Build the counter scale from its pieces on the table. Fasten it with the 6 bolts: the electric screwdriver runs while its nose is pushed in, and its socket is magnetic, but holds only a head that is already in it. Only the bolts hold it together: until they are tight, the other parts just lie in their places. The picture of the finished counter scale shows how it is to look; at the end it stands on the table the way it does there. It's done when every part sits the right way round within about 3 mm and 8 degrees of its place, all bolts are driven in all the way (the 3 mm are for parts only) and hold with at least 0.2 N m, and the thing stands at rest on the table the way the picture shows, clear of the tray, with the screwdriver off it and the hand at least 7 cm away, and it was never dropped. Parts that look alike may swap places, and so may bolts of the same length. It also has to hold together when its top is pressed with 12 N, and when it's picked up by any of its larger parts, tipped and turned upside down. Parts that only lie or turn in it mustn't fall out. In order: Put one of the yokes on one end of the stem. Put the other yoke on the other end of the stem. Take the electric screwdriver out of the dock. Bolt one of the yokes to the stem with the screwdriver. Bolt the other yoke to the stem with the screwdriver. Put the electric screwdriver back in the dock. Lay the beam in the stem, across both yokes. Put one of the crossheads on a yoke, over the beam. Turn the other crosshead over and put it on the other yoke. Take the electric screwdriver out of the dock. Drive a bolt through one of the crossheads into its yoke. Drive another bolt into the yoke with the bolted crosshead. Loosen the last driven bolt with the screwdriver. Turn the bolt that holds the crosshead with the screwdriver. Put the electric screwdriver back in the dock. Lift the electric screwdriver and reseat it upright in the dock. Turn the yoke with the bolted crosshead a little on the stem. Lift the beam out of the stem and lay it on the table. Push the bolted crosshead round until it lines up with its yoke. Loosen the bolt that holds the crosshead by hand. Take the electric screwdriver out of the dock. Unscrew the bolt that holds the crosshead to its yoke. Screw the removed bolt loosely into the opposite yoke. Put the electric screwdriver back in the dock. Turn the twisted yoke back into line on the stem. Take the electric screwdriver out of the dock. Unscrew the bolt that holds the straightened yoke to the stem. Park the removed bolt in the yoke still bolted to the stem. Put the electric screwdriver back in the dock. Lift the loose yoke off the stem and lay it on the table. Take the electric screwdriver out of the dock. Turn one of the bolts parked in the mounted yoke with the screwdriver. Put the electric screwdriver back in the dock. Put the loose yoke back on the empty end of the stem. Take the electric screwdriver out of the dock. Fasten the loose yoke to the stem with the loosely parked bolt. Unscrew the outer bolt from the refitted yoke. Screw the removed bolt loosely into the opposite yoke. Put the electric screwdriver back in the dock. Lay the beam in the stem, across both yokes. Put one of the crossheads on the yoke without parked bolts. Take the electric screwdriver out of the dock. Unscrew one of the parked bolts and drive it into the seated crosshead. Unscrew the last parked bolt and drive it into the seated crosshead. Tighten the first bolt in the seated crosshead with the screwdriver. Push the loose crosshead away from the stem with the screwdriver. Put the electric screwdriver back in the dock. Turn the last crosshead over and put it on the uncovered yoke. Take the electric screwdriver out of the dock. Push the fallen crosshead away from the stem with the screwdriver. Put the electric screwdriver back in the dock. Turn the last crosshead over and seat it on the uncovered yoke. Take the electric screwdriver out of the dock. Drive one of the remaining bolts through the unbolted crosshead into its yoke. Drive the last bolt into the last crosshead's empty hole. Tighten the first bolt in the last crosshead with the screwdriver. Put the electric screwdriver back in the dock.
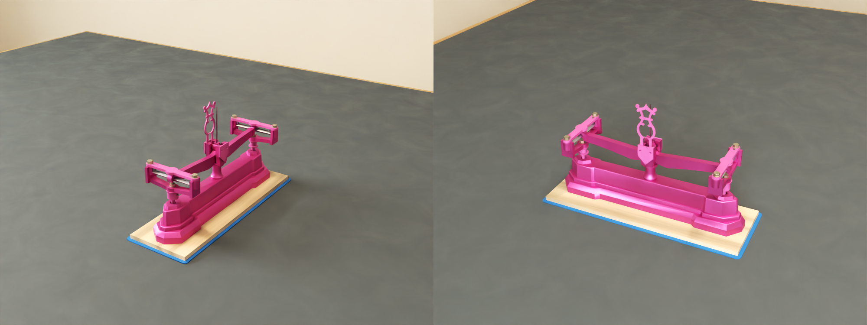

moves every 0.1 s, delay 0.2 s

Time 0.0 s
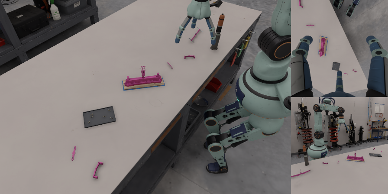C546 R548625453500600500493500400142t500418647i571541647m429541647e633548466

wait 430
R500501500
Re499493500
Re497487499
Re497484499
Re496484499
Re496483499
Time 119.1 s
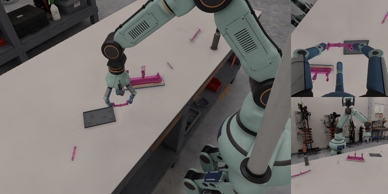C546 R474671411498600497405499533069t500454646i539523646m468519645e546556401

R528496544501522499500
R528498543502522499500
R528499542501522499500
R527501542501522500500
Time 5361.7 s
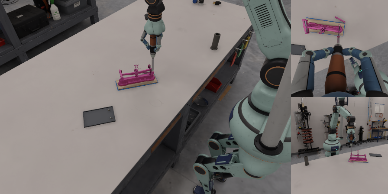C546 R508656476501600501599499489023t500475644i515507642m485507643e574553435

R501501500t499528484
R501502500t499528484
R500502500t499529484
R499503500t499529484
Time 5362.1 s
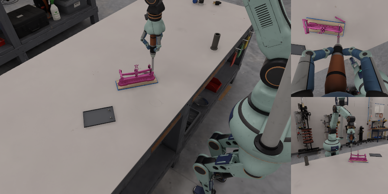C546 R508656476501600501599499489023t500475644i515507642m485507643e574553435

R500499500t499528485
Rt499528484
Rt499529484
Rt499529484
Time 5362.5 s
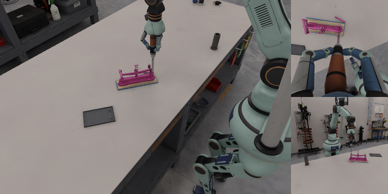C546 R508656476501600501599499489023t500475644i515507642m485507643e574553435

Rt499528484
Rt499528484
Rt499528484
Rt499529484
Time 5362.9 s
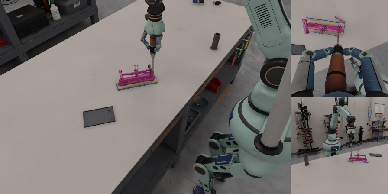C546 R508656476501600501599499489023t500475644i515507642m485507643e574553435

Rt499529484
Rt499528484
Rt499528484i484486488
Rt499528484
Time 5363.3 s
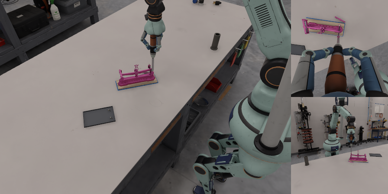C546 R508656476501600501599499489023t500475644i515508642m485507643e574553435

Rt499529484
Rt499528484
Rt499528484
Rt499528484
Rt499529484
Rt499528484
Rt499528484
Rt499528484
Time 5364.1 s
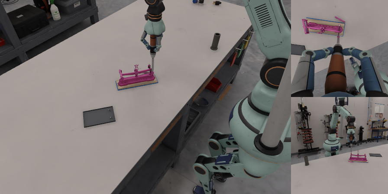C546 R508656476501600501599499489023t500475644i515507642m485507643e574553435

Rt499528484
Rt499528484
Rt499528484
Rt499528484
Rt499528484
Rt499528484
Rt499528484
Rt499528484
Rt499528484
Rt499528484
Rt499528484
R500498500t499528484
R500497500t499528484
Rt499529484
R499499500t499529484
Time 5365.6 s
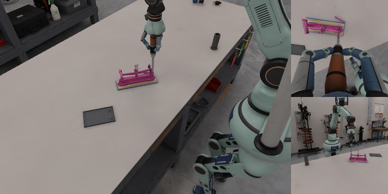C546 R508656476501600501599499489023t500475644i515507642m485507643e574553435

R499500500t499528485
R500501500t499528485
R500501500t499528484
R500501500t499529484
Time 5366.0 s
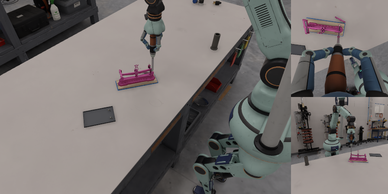C546 R507655476501600501599499489023t500475644i515507642m485507643e574553435

R500502500t499529484
R500499500t499528485
Rt499528485
Rt499528484
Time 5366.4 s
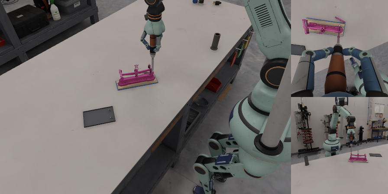C546 R507656476501600501599499489023t500475644i515507642m485507643e573553435

Rt499529484
Rt499529484
Rt499528485
Rt499528485
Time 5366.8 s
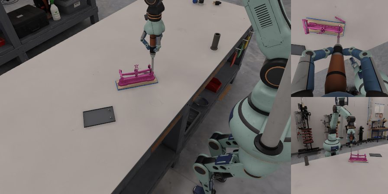C546 R507656476501600501599499489023t500475644i515507642m485507643e573553435

Rt499528484
Rt499529484
Rt499529484
Rt499528485
Rt499528485
Rt499528484
Rt499529484
Rt499529484
Rt499528485
Rt499528485
Rt499528484
Rt499529484
Rt499529484
Rt499528485
Rt499528485
Rt499528484
Rt499529484
Rt499529484
Rt499528485
R500499500500497500500t499528485
R500500500500489500500t499528484
R500500501500479500500t499529484
R500500502500467500500t499528484
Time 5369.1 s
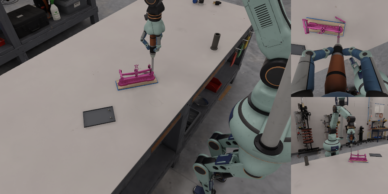C546 R507656476501600501600499491023t500475644i515507642m485507643e573553435

R500500503500459500500t499528484m521480481
R500500502500456500500t499528485
R500500502500455500500t499528485
R499500502500456500500t499529484
